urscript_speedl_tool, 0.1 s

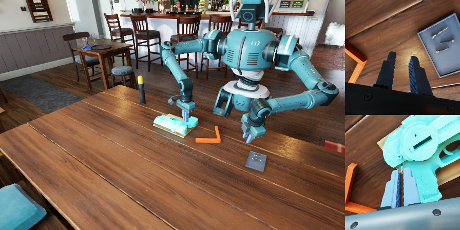R 59 599 960, 0 100 0, -56 0 83, 6. L 340 587 764, 0 95 31, 29 30 -91, 22. Base. Camera 1443, -1 51 86, 100 3 0

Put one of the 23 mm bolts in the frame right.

speedl(in_tool([0.000, 0.000, 0.000, 0.00, 0.00, 0.00]), a=5) # right
rq_move(254) # right
speedl(in_tool([0.046, 0.043, 0.031, -0.27, -0.03, 0.62]), a=5) # left
rq_move(205) # left
set_base([0.000, 0.000, 0.00])
